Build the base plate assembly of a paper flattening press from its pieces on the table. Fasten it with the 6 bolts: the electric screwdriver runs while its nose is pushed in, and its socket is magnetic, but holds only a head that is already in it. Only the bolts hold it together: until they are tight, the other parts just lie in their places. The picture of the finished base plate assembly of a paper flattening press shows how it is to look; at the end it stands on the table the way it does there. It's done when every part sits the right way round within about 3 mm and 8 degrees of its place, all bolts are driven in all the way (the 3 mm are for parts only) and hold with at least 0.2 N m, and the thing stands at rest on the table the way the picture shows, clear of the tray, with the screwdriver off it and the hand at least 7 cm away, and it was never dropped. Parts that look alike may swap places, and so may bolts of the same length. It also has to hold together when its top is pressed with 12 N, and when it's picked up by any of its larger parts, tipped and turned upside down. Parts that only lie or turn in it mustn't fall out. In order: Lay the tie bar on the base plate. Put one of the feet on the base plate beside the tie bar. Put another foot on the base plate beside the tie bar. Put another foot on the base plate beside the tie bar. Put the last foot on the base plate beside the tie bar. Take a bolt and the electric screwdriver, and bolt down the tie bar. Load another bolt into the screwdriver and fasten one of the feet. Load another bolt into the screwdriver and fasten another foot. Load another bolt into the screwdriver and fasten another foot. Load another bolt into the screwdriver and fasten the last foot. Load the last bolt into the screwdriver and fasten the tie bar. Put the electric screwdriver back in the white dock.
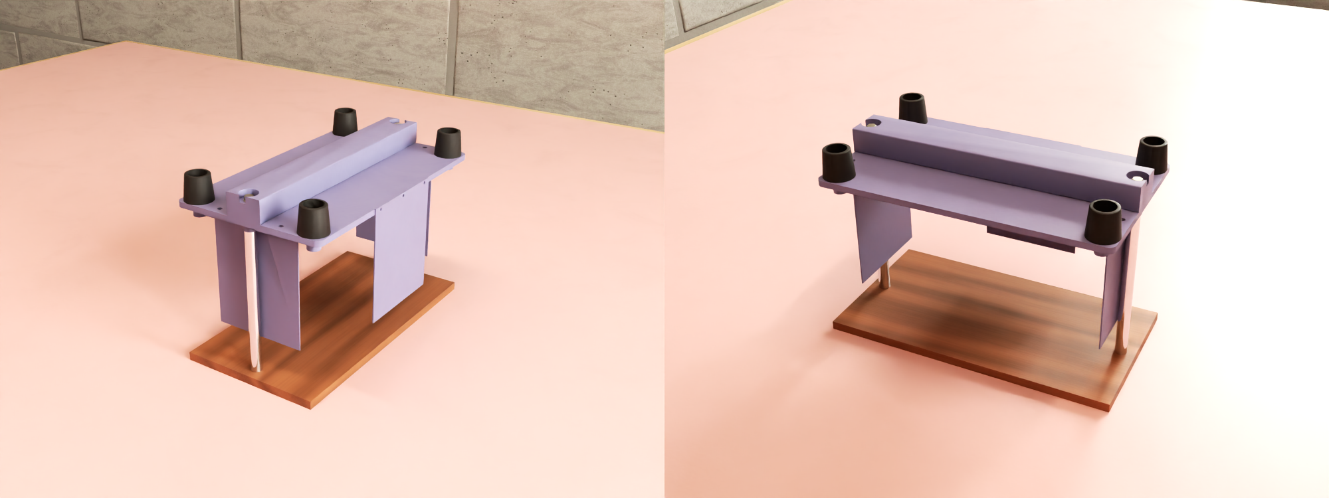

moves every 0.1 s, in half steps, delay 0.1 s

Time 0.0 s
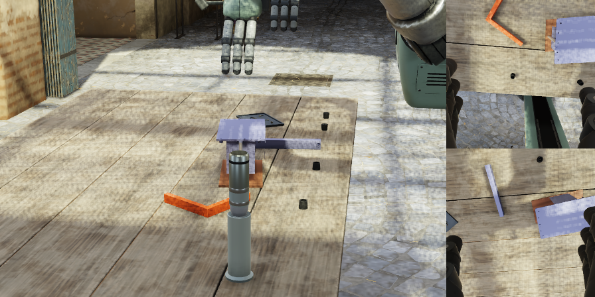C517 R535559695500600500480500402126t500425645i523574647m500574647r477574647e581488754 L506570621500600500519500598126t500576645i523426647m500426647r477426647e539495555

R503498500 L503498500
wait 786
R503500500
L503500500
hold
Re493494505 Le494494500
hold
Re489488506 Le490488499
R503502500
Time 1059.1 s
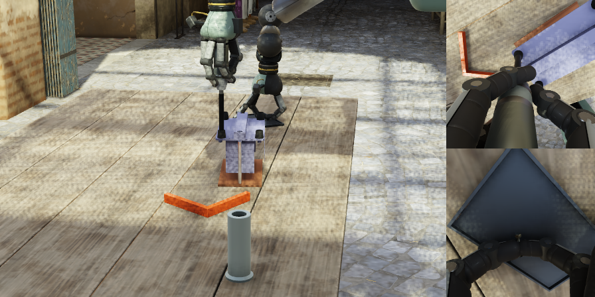C517 R528646788496600502407495536000t500492628i523590639m500504630r477597634e592532783 L495584648500600499566501575024t500516644i523506643m500475648r477506642e510489580

hold
L500508492
L498508493
hold
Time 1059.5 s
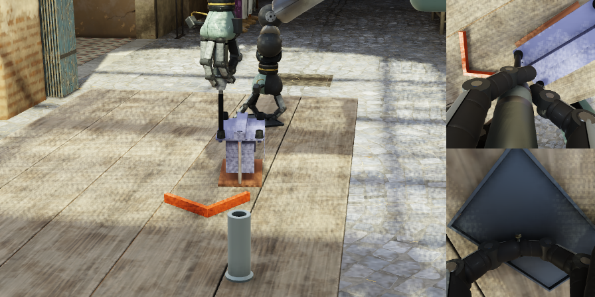C517 R528646788496600502407495536000t500492628i523590639m500504630r477597634e592532783 L495584647500600499566501575024t500516644i523506643m500474648r477506642e510489580

L501510493
hold
hold
hold
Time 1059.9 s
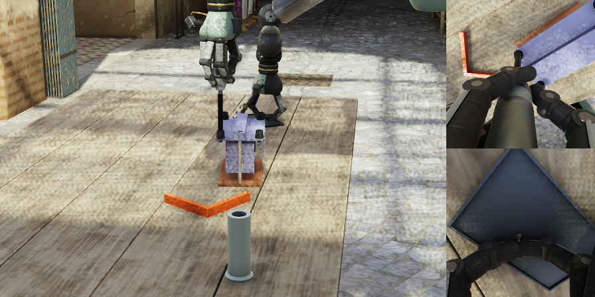C517 R528646788496600502407495536000t500492628i523590639m500504630r477597634e592532783 L495584647500600499566501575024t500516644i523506643m500474648r477506642e510489580

L503508494
hold
L501510496
hold
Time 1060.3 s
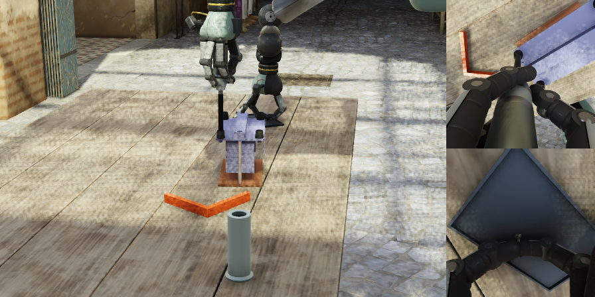C517 R528646788496600502407495536000t500492628i523590639m500504630r477597634e592532783 L495584647500600499566501575024t500516644i523506643m500474648r477506642e510489580

L503510497
hold
L501508496
L500508494i500502499
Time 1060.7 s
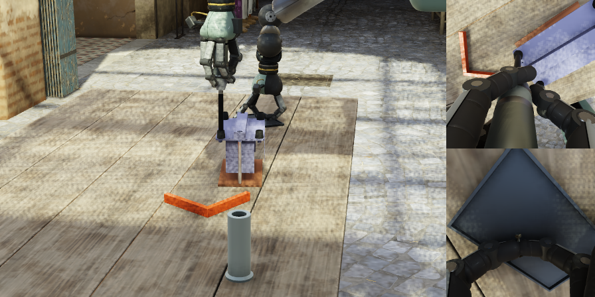C517 R528646788496600502407495536000t500492628i523590639m500504630r477597634e592532783 L495584647500600499566501575024t500516644i523506643m500474648r477506642e510489580

L500510494
L500510494
hold
L500508494
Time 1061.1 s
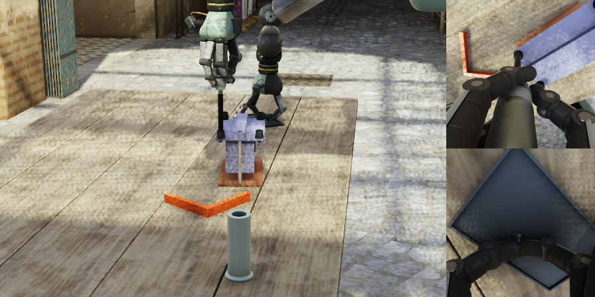C517 R528646788496600502407495536000t500492628i523590639m500504630r477597634e592532783 L495584647500600499566501575024t500516644i523506643m500474648r477506642e510489580

L501510493m500522494
hold
hold
L503508494
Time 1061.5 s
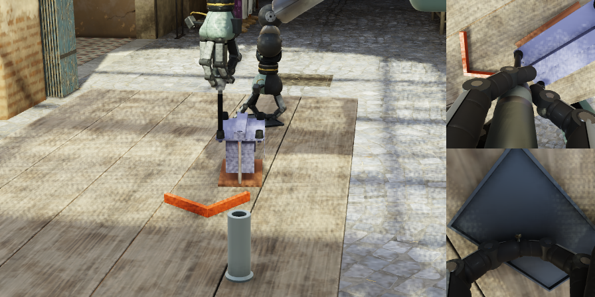C517 R528646788496600502407495536000t500492628i523590639m500504630r477597634e592532783 L495584647500600499566501575024t500516644i523506643m500474648r477506642e510489580

hold
hold
L501508496
hold
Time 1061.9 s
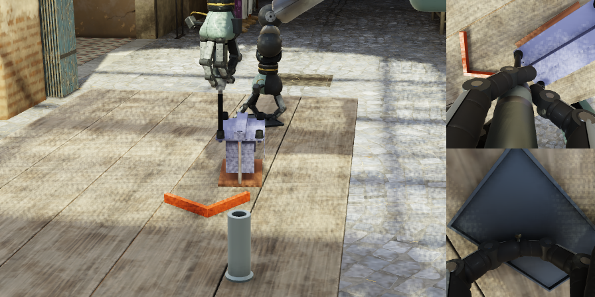C517 R528646788496600502407495536000t500492628i523590639m500504630r477597634e592532783 L495584647500600499566501575024t500516644i523506643m500474648r477506642e510489580

hold
Le496552496
hold
hold
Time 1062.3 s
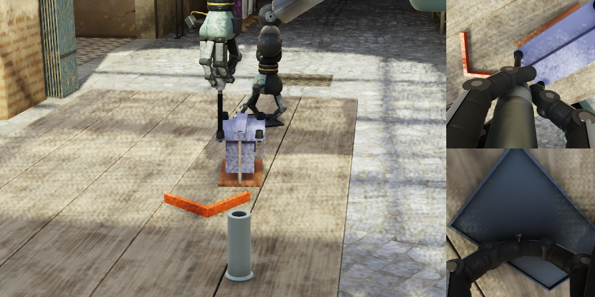C517 R528646788496600502407495536000t500492628i523590639m500504630r477597634e592532783 L495584647500600500566500575024t500516644i523506643m500474648r477506642e509495579

hold
hold
hold
hold
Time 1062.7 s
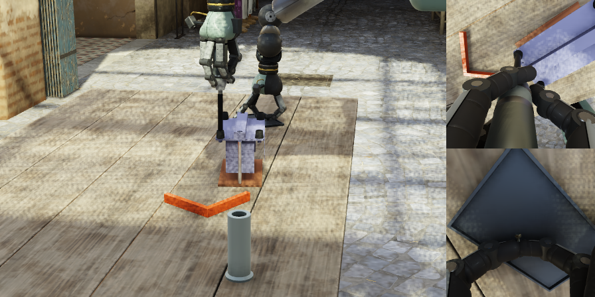C517 R528646788496600502407495536000t500492628i523590639m500504630r477597634e592532783 L495584647500600499566501575024t500516644i523506643m500474648r477506642e509495579

L501510493
hold
Li500501499
hold
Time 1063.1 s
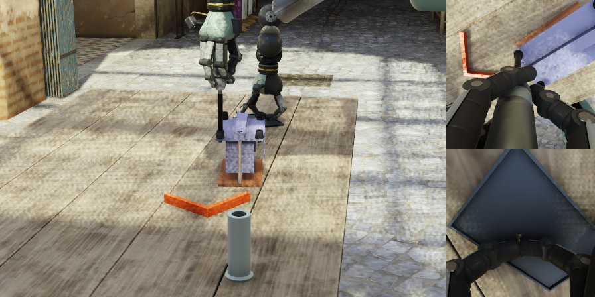C517 R528646788496600502407495536000t500492628i523590639m500504630r477597634e592532783 L495584647500600500566501575024t500516644i523506642m500474648r477506642e509495579

hold
hold
hold
hold
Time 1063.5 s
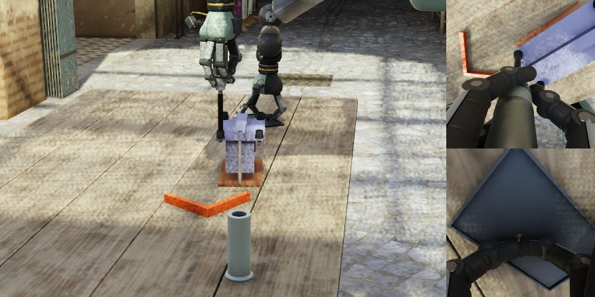C517 R528646788496600502407495536000t500492628i523590639m500504630r477597634e592532783 L495584647500600500566500575024t500516644i523506642m500474648r477506642e509495579

hold
hold
hold
hold
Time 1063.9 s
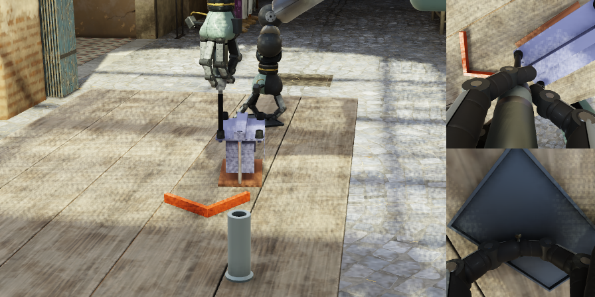C517 R528646788496600502407495536000t500492628i523590639m500504630r477597634e592532783 L495584647500600499566500575024t500516644i523506642m500474648r477506642e509495579

hold
hold
hold
hold
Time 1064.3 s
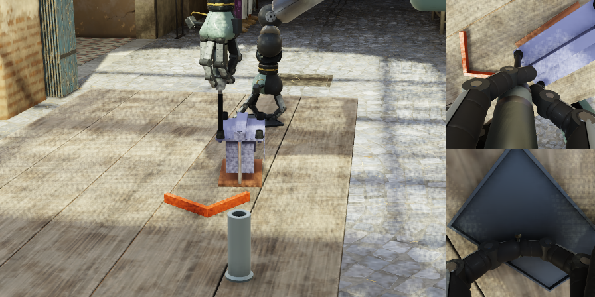C517 R528646788496600502407495536000t500492628i523590639m500504630r477597634e592532783 L495584647500600499566500575024t500516644i523506642m500474648r477506642e509495579

hold
hold
hold
hold
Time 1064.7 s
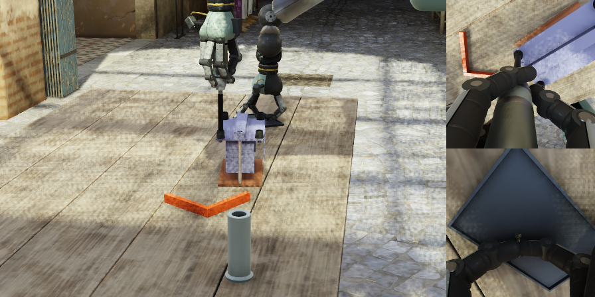C517 R528646788496600502407495536000t500492628i523590639m500504630r477597634e592532783 L495584647500600499566500575024t500516644i523506642m500474648r477506642e509495579

Lm500522493
hold
hold
hold
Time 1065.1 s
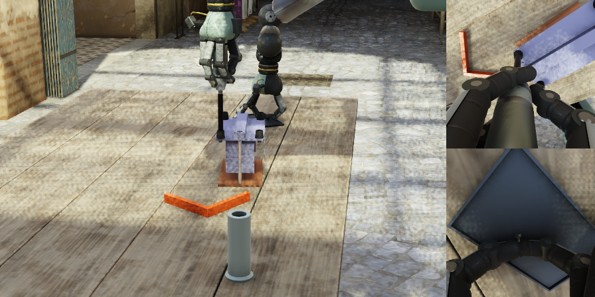C517 R528646788496600502407495536000t500492628i523590639m500504630r477597634e592532783 L495584647500600499566500575024t500516644i523506642m500474648r477506642e509495579

hold
hold
Li500500501
hold
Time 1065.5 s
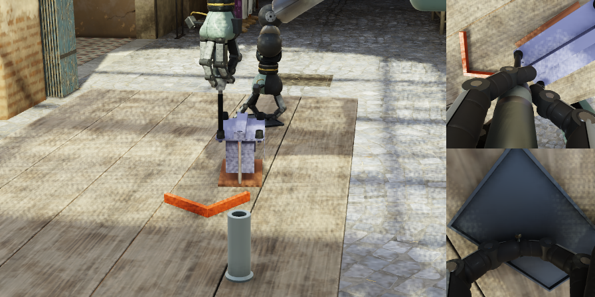C517 R528646788496600502407495536000t500492628i523590639m500504630r477597634e592532783 L495584647500600499566500575024t500516644i523506642m500474648r477506642e509495579

Li500501500
Li500501499
hold
hold
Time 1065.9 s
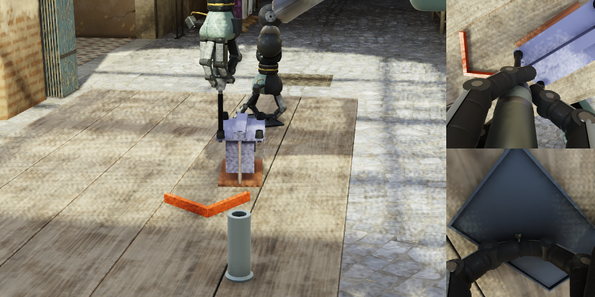C517 R528646788496600502407495536000t500492628i523590639m500504630r477597634e592532783 L495584647500600499566500575024t500516644i523506643m500474648r477506642e509495579

hold
hold
hold
hold
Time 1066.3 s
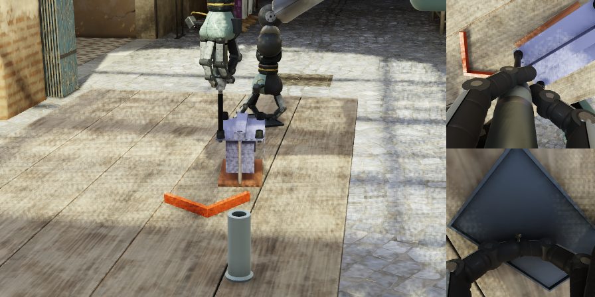C517 R528646788496600502407495536000t500492628i523590639m500504630r477597634e592532783 L495584647500600499566500575024t500516644i523506642m500474648r477506642e509495579

hold
hold
hold
hold
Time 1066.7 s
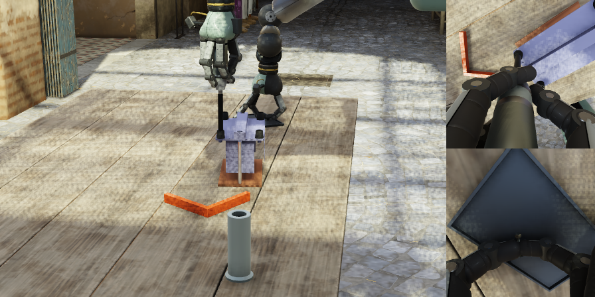C517 R528646788496600502407495536000t500492628i523590639m500504630r477597634e592532783 L495584647500600499566500575024t500516644i523506642m500474648r477506642e509495579

hold
hold
hold
hold
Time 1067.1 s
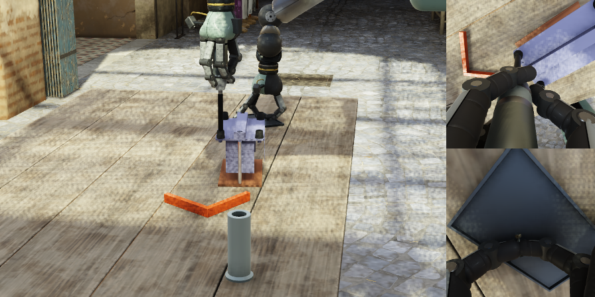C517 R528646788496600502407495536000t500492628i523590639m500504630r477597634e592532783 L495584647500600499566500575024t500516644i523506642m500474648r477506642e509495579

hold
hold
Lt500481491
hold
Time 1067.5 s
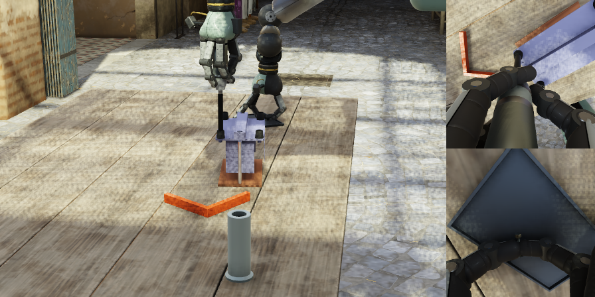C517 R528646788496600502407495536000t500492628i523590639m500504630r477597634e592532783 L495584647500600499566500575024t500516644i523506642m500474648r477506642e509495579

hold
hold
hold
hold
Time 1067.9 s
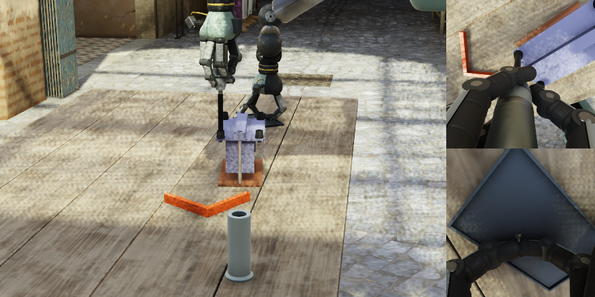C517 R528646788496600502407495536000t500492628i523590639m500504630r477597634e592532783 L495584647500600499566500575024t500516644i523506642m500474648r477506642e509495579

hold
hold
hold
hold
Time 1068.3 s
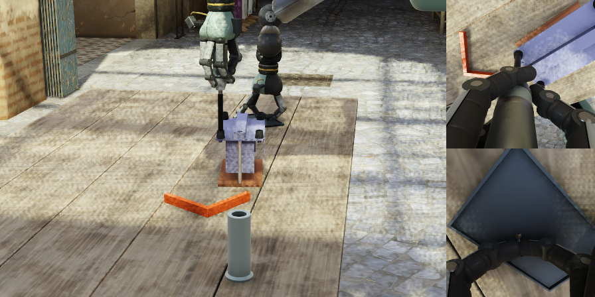C517 R528646788496600502407495536000t500492628i523590639m500504630r477597634e592532783 L495584647500600499566500575024t500516644i523506642m500474648r477506642e509495579

Li500499500
hold
hold
hold
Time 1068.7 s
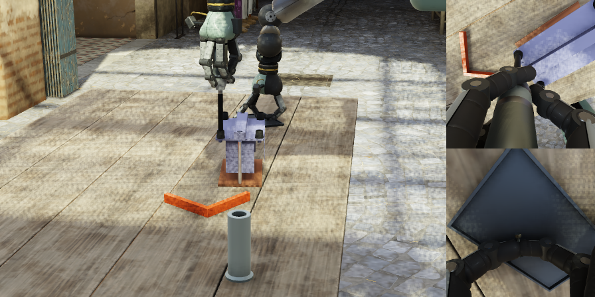C517 R528646788496600502407495536000t500492628i523590639m500504630r477597634e592532783 L495584647500600499566500575024t500516644i523506642m500474648r477506642e509495579

hold
hold
hold
hold
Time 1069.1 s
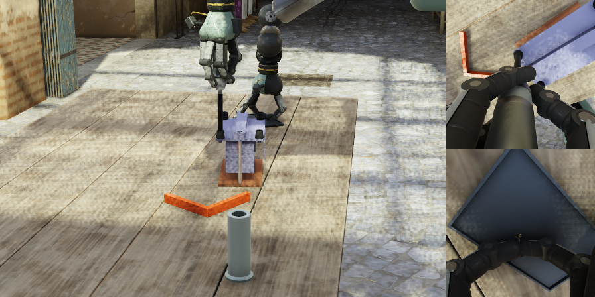C517 R528646788496600502407495536000t500492628i523590639m500504630r477597634e592532783 L495584647500600500566501575024t500516644i523506642m500474648r477506642e509495579

hold
hold
hold
hold
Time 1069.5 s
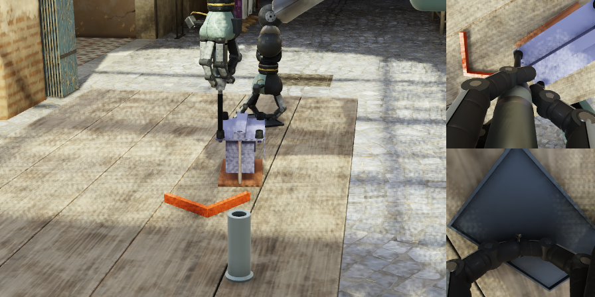C517 R528646788496600502407495536000t500492628i523590639m500504630r477597634e592532783 L495584647500600500566501575024t500516644i523506642m500474648r477506642e509495579

Li500500501
hold
hold
hold
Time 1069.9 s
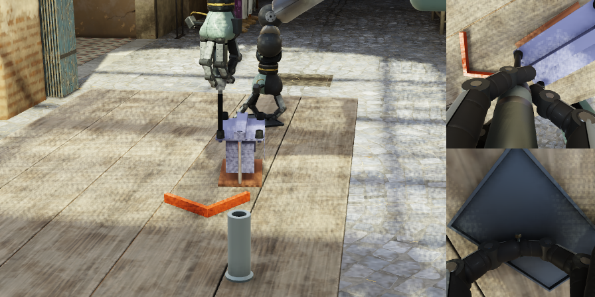C517 R528646788496600502407495536000t500492628i523590639m500504630r477597634e592532783 L495584647500600500566501575024t500516644i523506643m500474648r477506642e509495579

hold
hold
hold
hold
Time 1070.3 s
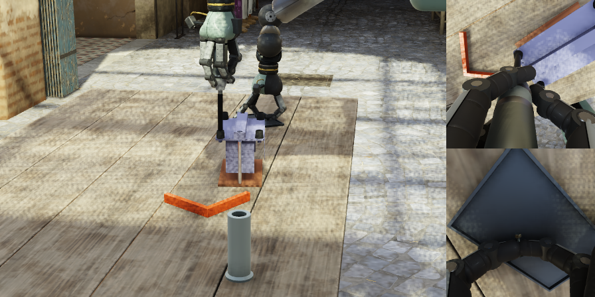C517 R528646788496600502407495536000t500492628i523590639m500504630r477597634e592532783 L495584647500600500566501575024t500516644i523506643m500474648r477506642e509495579

hold
hold
hold
hold
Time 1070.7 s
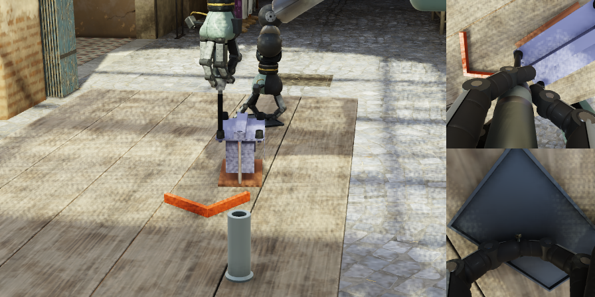C517 R528646788496600502407495536000t500492628i523590639m500504630r477597634e592532783 L495584647500600500566501575024t500516644i523506643m500474648r477506642e509495579

Li500500499
hold
Lm500523493
hold
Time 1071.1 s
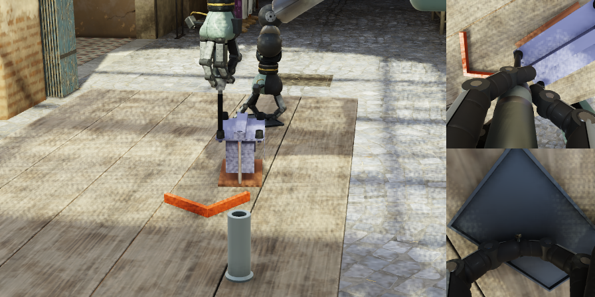C517 R528646788496600502407495536000t500492628i523590639m500504630r477597634e592532783 L495584647500600500566501575024t500516644i523506642m500474648r477506642e509495579

Li500500501
hold
hold
hold
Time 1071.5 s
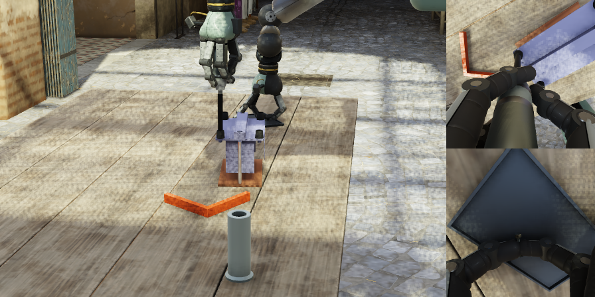C517 R528646788496600502407495536000t500492628i523590639m500504630r477597634e592532783 L495584647500600500566501575024t500516644i523506643m500474648r477506642e509495579

hold
hold
hold
hold
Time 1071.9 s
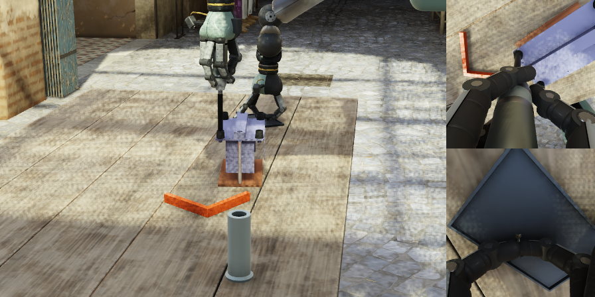C517 R528646788496600502407495536000t500492628i523590639m500504630r477597634e592532783 L495584647500600500566501575024t500516644i523506643m500474648r477506642e509495579

hold
hold
Li500500499
hold
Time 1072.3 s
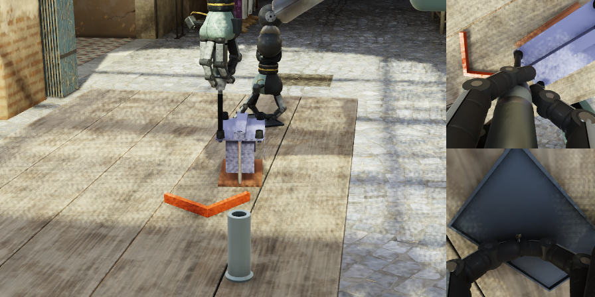C517 R528646788496600502407495536000t500492628i523590639m500504630r477597634e592532783 L495584647500600500566501575024t500516644i523506643m500474648r477506642e509495579

hold
hold
Li500500501
hold
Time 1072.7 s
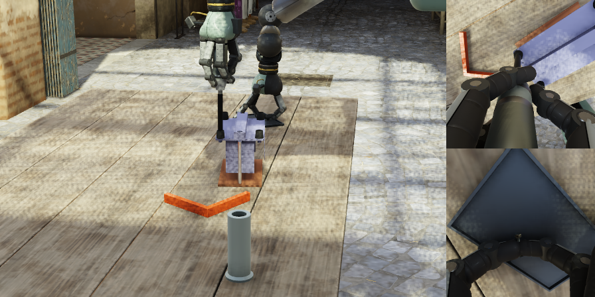C517 R528646788496600502407495536000t500492628i523590639m500504630r477597634e592532783 L495584647500600500566501575024t500516644i523506642m500474648r477506642e509495579

L503508494
L504504496e499492507
L504498496
L503494494e502480507
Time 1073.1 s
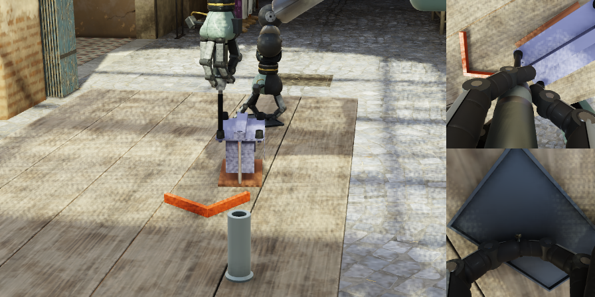C517 R528645788496600502407495536000t500492628i523590639m500504630r477597634e591531782 L495584647500600500566501575024t500516644i523506643m500474648r477506642e509493579

L503496494i500501499
hold
hold
hold
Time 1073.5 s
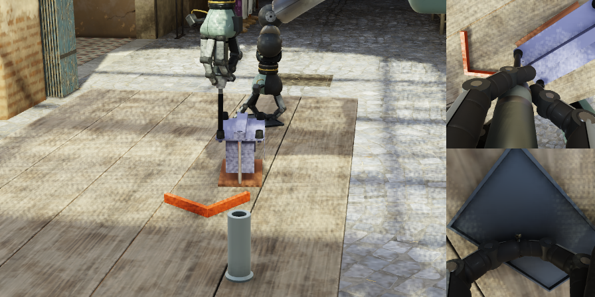C517 R528646788496600502407495536000t500492628i523590639m500504630r477597634e592532783 L495583647499600499566501575024t500516644i523506643m500474648r477506642e510491579

hold
hold
hold
hold
